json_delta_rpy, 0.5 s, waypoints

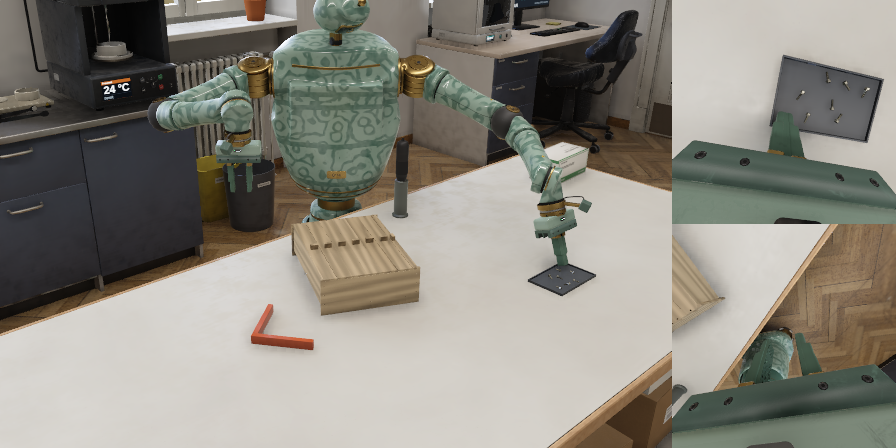R 473 -251 167, 0 0 -100, 0 -100 0, 32. L 615 564 18, 28 22 -93, 63 -78 1, 0. Base. Camera 2195 -17 834, -91 1 -41, 1 100 0

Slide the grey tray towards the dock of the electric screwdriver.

{"right": {"position": {"x": -0.2, "y": 0.1, "z": 0.1}}, "left": {"position": {"x": -29.9, "y": -8.3, "z": -3.4}, "rotation": {"roll": -1.3, "pitch": 1.8, "yaw": -2.2}}, "base": {"forward": -0.1, "left": 0.0, "turn_left": 0.0}}
